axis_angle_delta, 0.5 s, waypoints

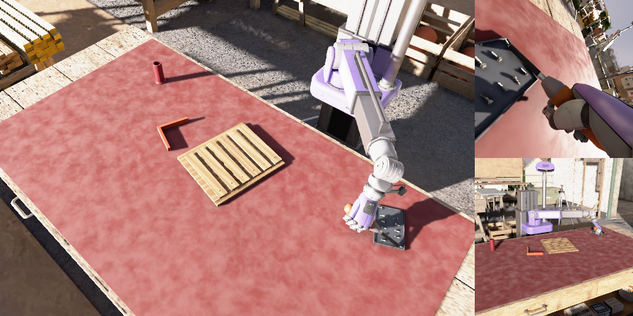R 695 404 16, 2 -35 -94, 91 40 -13, 0, tips 36 65 102, 19 31 73, 6 29 74, -8 26 69, -20 27 70. Base. Camera 1391 503 1092, -48 -41 -77, -64 77 0

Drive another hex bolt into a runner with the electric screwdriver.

position: 0.2 0.0 0.0; rotation: -0.14 -0.96 0.26 2.7; thumb: -0.2 0.6 -0.4; index: 0.1 -0.1 -1.4; middle: 0.0 0.1 -0.2; ring: 0.0 0.3 -1.8; little: 0.2 0.0 -1.9
base: 0.0 0.0 0.0
